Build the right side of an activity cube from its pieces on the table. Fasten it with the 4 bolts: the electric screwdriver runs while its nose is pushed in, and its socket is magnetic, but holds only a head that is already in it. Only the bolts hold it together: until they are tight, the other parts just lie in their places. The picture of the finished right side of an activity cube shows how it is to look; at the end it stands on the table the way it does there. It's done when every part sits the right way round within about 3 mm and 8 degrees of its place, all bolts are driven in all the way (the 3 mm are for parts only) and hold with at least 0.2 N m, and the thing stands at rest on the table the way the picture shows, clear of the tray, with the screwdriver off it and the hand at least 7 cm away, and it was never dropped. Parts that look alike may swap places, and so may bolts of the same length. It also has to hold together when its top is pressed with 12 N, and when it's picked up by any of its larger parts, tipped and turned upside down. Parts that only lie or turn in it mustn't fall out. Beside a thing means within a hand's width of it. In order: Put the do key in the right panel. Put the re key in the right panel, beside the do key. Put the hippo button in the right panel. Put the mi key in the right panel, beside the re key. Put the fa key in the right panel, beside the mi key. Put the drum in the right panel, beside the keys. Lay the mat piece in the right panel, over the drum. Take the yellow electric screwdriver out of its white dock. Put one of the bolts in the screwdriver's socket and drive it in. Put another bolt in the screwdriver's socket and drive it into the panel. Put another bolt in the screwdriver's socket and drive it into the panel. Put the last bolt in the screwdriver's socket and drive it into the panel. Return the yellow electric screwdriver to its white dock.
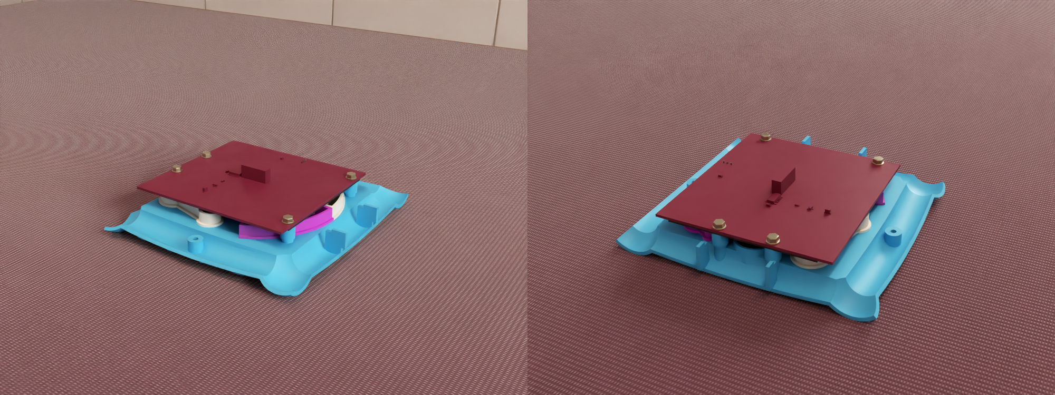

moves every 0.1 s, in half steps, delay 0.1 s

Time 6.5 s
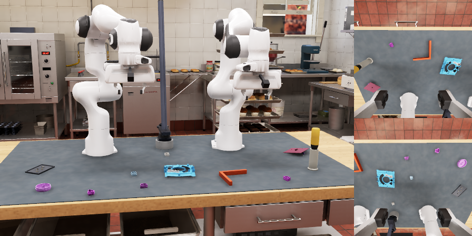C512 R448563640500600500401500484080e396495746 L580571652500600500401500484080e570495770

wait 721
R500504502500500500493
R500520508
R499542515500498500485
R499568523500494500500
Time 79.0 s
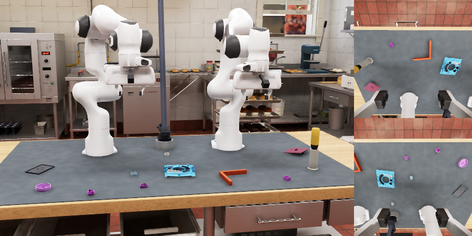C512 R448566641500600500401500484066e396495747 L580571652500600500401500484080e570495770

R498588529500492500490
R498596535500490500500
R498598537500488500491
R498596535500486498500
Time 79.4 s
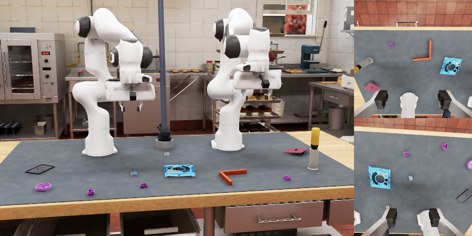C512 R448585647499600501403500478044e396495748 L580571652500600500401500484080e570495770

R497598533500486498494
R497600533498488500500
R500602535498488500500
R497602533500488498500
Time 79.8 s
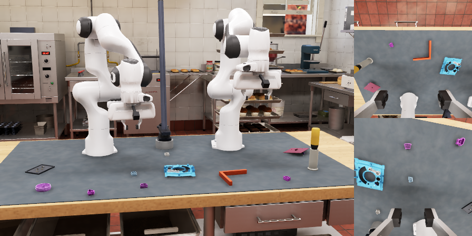C512 R448606654499600500405500468036e397495745 L580571652500600500401500484080e570495770

R495602532500488498500
R497602531500488500500
R501598531500488500503
R500594529500488500500
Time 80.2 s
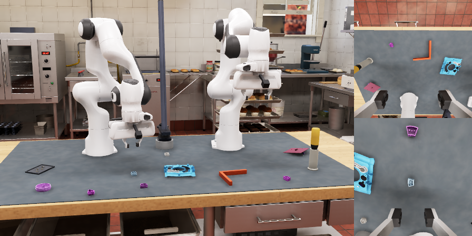C512 R447628661500600501409500460036e402497735 L580571652500600500401500484080e570495770

R499584525498492498500
R499566515498496498495
R497544507
R498520502
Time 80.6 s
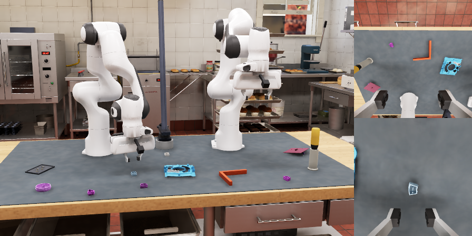C512 R447644665500600500411500455039e408502722 L580571652500600500401500484080e570495770

R500506500500500500500
hold
R500500500
hold
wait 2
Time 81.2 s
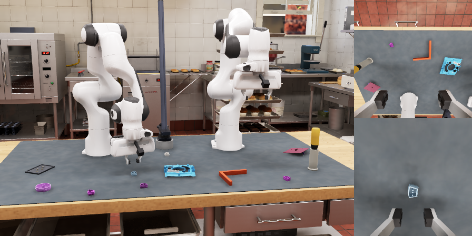C512 R447646666500600500411500455034e409504720 L580571652500600500401500484080e570495770

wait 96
R500508500
R502524500
R500538500
R500542500498498500500
R500538500
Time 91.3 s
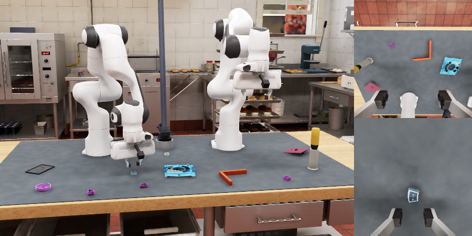C512 R447650666500600500411500455034e411506716 L580571652500600500401500484080e570495770

R500530500
R500520500500500500500
R498510500
R498504500
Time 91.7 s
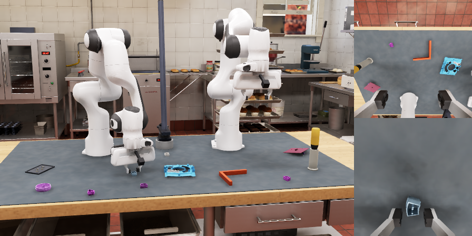C512 R447657666500600500411500454034e414510710 L580571652500600500401500484080e570495770

hold
hold
R500500500500500500466
hold
hold
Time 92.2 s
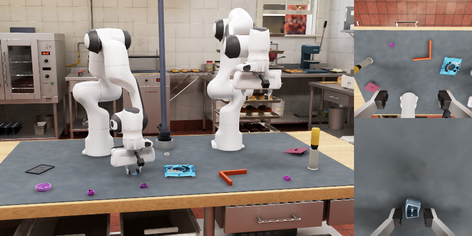C512 R447658666500600500411500454034e415510710 L580571652500600500401500484080e570495770

hold
hold
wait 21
R500494500
R502476500
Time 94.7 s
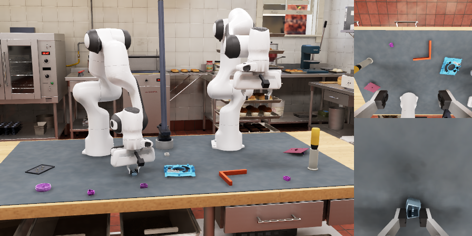C512 R447658666500600500411500454019e415510710 L580571652500600500401500484080e570495770

R511456502500498500500
R533440509500492500500
R556434520500486500500
R576440528500480502500
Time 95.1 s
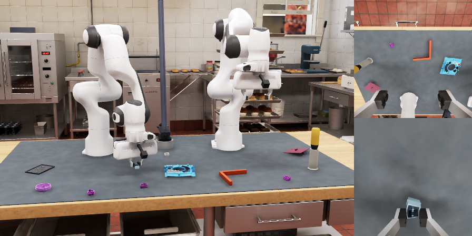C512 R452648667500600499413500451019e412506717 L580571652500600500401500484080e570495770

R587452532500478502500
R594466536500476500500
R597474538500476500500
R599488539500478500500
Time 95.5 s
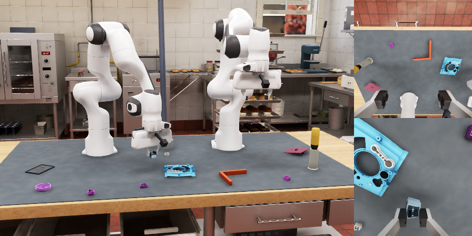C512 R470638674499600499422499437019e412502725 L580571652500600500401500484080e570495770

R603498536500478500500
R603510536500476500500
R598522535500478498500
R581542531500480498500
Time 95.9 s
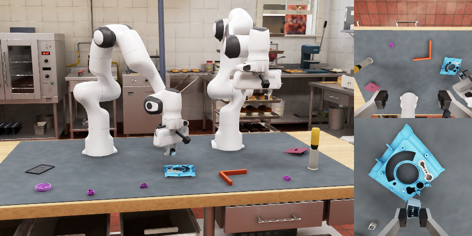C512 R492638681498600499434498425019e420505724 L580571652500600500401500484080e570495770

R561554523500482498500
R534554513500490498500
R514540507
R500522502500500498500
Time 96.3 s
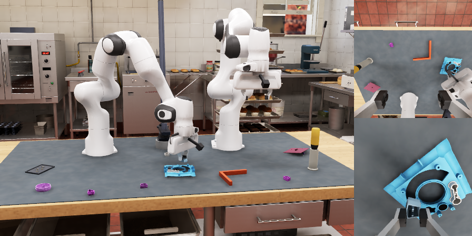C512 R503649686499600499442498418019e431513718 L580571652500600500401500484080e570495770

hold
hold
R500500500
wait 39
R502504500
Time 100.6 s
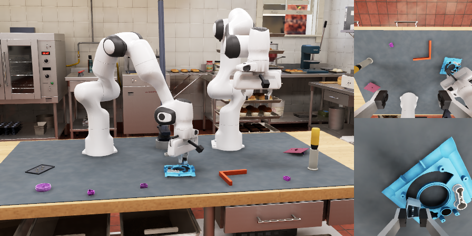C512 R503650686499600498442498418019e432515717 L580571652500600500401500484080e570495770

R504510499
R502510500
R502508500
R502508500
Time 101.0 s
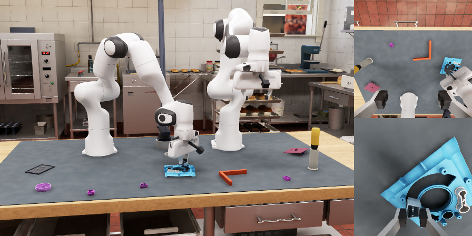C512 R504652686499600498442498418019e433516716 L580571652500600500401500484080e570495770

R500510502
hold
R500502500
R500500500
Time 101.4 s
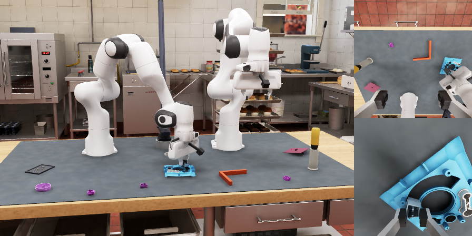C512 R504654686499600498442498418019e434517716 L580571652500600500401500484080e570495770

hold
R500500502
R502502502
hold
R500504500
R500504500
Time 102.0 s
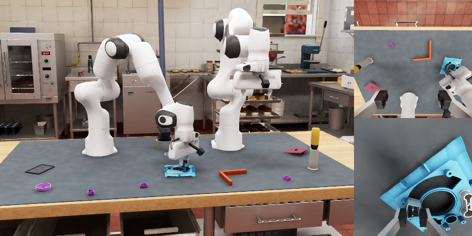C512 R504654686499600498442498418019e434517716 L580571652500600500401500484080e570495770

R500504500500498498500
R498504500500494498500
R496508501500492500500
R496510501
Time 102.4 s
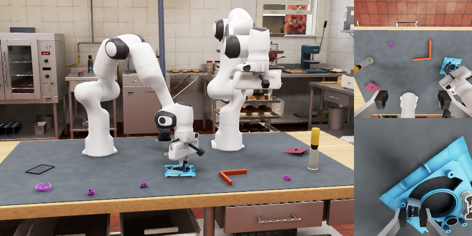C512 R504655686500600498444499417019e434518715 L580571652500600500401500484080e570495770

R498508500
R500500500
hold
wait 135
R500500500500500500514
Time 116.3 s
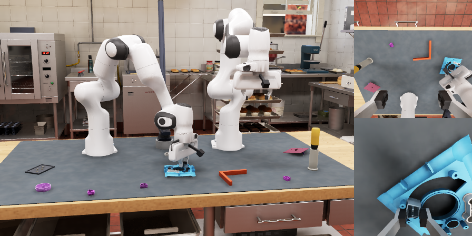C512 R504656687500600498446498416019e435518715 L580571652500600500401500484080e570495770

R500500500500500500506
L500500500500500500496
R500498500 L485504499
L465512500500502500490
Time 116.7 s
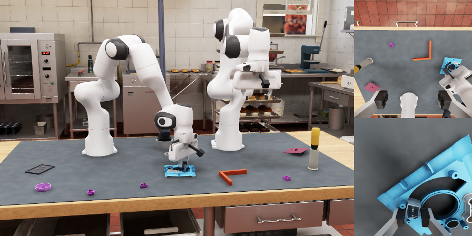C512 R504656687500600498446498416025e435518715 L580571652500600500401500484077e570495770

L443522503500510500500
L433528505500520500496
R500496500 L432530509500530500500
R500492500 L439528512500536500496
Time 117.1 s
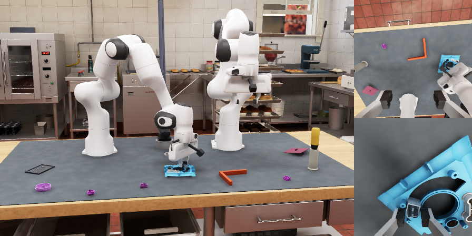C512 R504655687500600498446498416025e435518715 L567576653500600500400500495066e569495770

R498478500 L446526514500538500500
R496462501 L448526516500538500497
R484448485500498500500 L451528517500538500500
R461446466500496502504 L452526515498538500496
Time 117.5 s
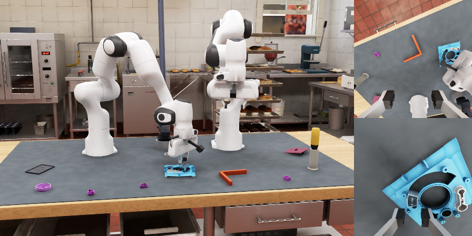C512 R503649687500600498446498416025e432515717 L555582656500600500403500523059e567495770

R441452448500496502500 L453526519500538500500
R431464442500492502500 L454526523500538500497
R421474434500490502500 L454528525500536502500
R419476430500490502504 L452530523500536502500
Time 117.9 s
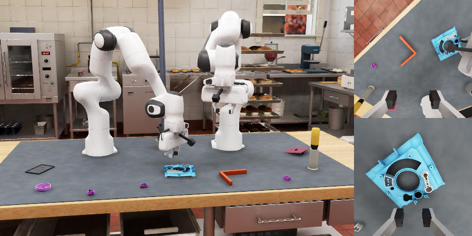C512 R490640675499600498450498413029e422508719 L546587661500600500413500550052e566495771

R419482430501490504500 L452530523500538500500
R421488432501488504500 L452530525500538500494
R421494432501488504500 L454528525500538500500
R423496431499486504500 L457528526500536500500
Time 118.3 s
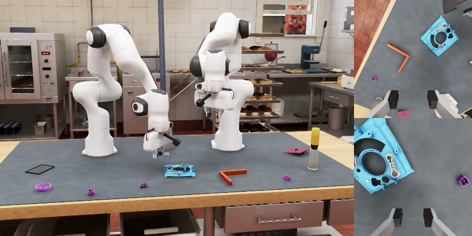C512 R473637661498600498458498409033e414505719 L535594666500600500431500572046e565495772

R422496429499484504500 L457528526500536500500
R422496427501484504505 L457530528500538502495
R420498428501484504500 L457530528500538502500
R421500430499482504500 L460530530500536500500
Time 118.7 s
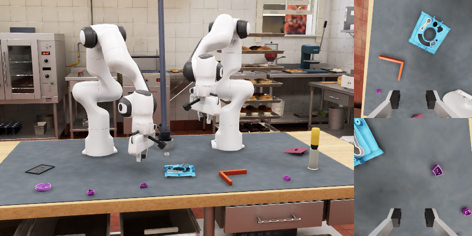C512 R456636646495600498470497405038e408505715 L526600672500600500455499589041e564495771

R419500430499478504500 L460528532498538500500
R418500428499476504500 L460530534500538500496
R418502428501476506500 L462528533500536500500
R419508432501474506500 L464528533500536500500
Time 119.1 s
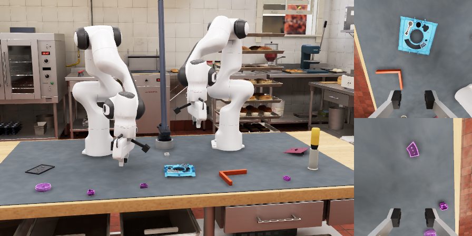C512 R438636631493600498487497401038e403507710 L517607679500600500481500598037e562496771

R421510432501470506500 L465528535500538502500
R421512434502468508500 L467532534500538502500
R428518436501472506500 L467532536500538500500
R435526441501478504500 L467532536500536500500
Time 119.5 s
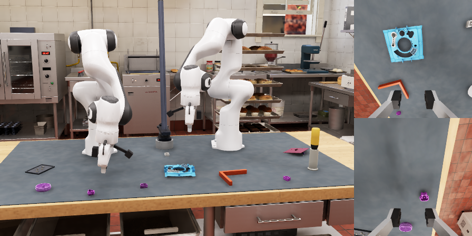C512 R421638616489599498511499401038e398512703 L510613686500600500510500599037e561496770

R451532458501486504500 L466530539500538500500
R470530476498494502500 L470530540500538500497
R488520491 L470532542500538500507
R495508497 L472532539500536500500
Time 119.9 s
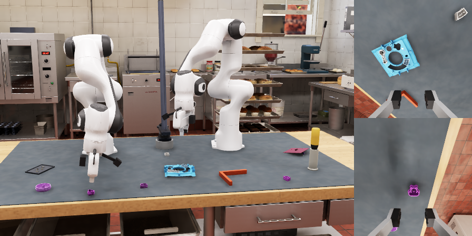C512 R412645609487599497520500402038e395518695 L503620694500600500538500592034e559496769

L472532541500536500500
L472530541500538502500
L472532541502538502500
L475532543500538500500
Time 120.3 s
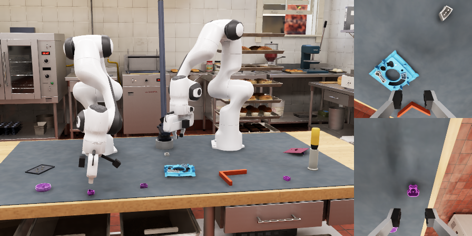C512 R412645608487599497519499402038e395518695 L497626703500600500563500578034e556497767

L477532544500536500500
R500500500 L477530544500536500500
L477530544500538500500
L480530546500538500500
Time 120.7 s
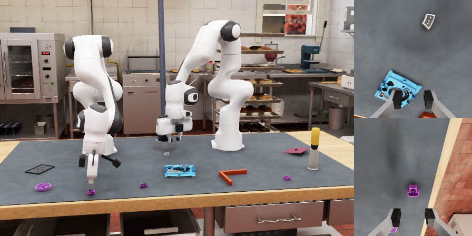C512 R412645608487599497519499402038e395518695 L492633713500600500582500557034e553498764

L480530548500538500500
L480532548500538500500
L477536554500532502500
L478542565502526502500
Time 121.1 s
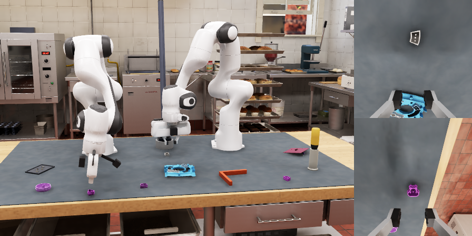C512 R412645608487599497519499402038e395518695 L488640723500600500595500532034e549500761

L481538560502518500500
L485526544500508500500
L491514525
hold
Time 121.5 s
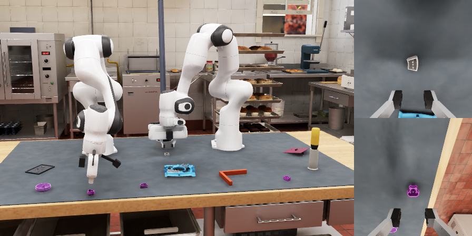C512 R412645608487599497519499402038e395518695 L484647734500600500598500521034e543503757

hold
hold
hold
hold
hold
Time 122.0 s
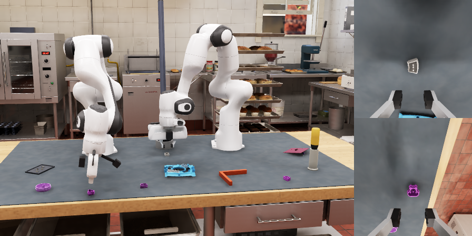C512 R412645608487599497519499402038e395518695 L484647734500600500598500522034e543503756

hold
hold
hold
hold
hold
hold
hold
hold
hold
hold
hold
hold
hold
L500500502
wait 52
L499506504
L497516515500502500500
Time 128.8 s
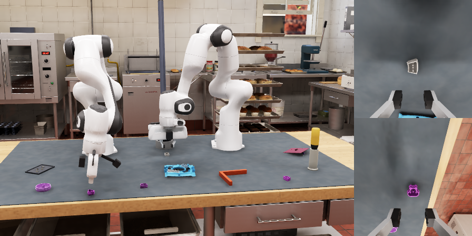C512 R412645608487599497519499402038e395518695 L484647735500600500598500522034e543503756

L495528524
L495534524
L498536519
L498528509
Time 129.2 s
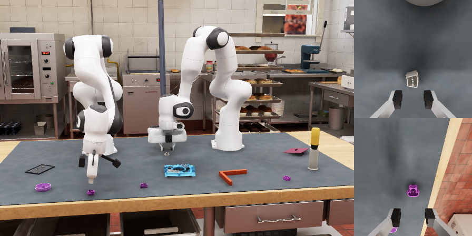C512 R412645608487599497519499402038e395518695 L483653739500600500598500521034e538506754

L498520502
L498510500
L500506502
hold
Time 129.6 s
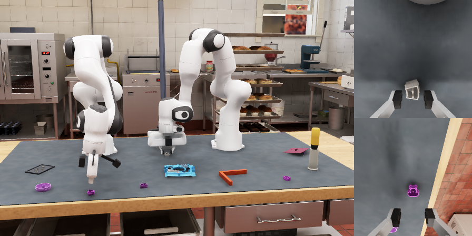C512 R412645608487599497519499402038e395518695 L483657740500600500598500521034e533509752

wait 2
L500500498500500500466
hold
L500500500
hold
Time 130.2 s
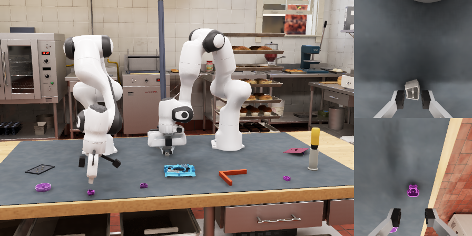C512 R412645608487599497519499402038e395518695 L483657740500600500598500521020e533509752

hold
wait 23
L500496500
L500482498
L500462492
